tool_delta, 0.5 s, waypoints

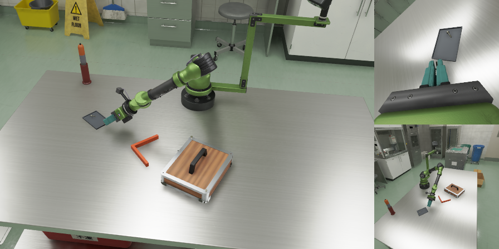R -325 1046 1265, -76 64 11, 36 28 89, 8. Camera 1092, 2 64 77, 100 -3 0

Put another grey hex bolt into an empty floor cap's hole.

R437447427497481567492
